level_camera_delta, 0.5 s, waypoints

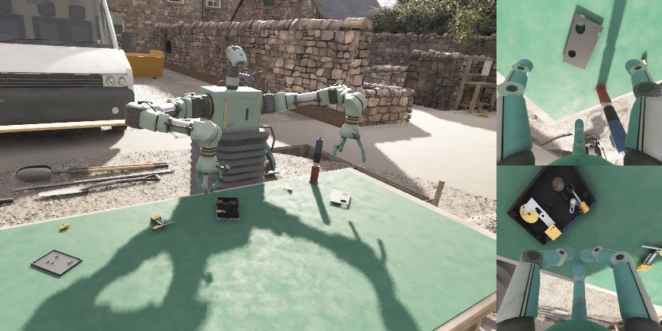R -123 562 1181, 1 100 -2, -90 0 -43, 10, tips 0 -16 142, 10 6 140, -10 6 140. L 476 450 1411, 0 100 0, -86 0 -50, 142, tips 0 82 147, 71 -41 147, -71 -41 147. Base. Camera 650, 2 35 94, 100 -7 0

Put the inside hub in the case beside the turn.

R338515409494555495529t500488505i514508507m486508507 L499500500500500500500 B500500500
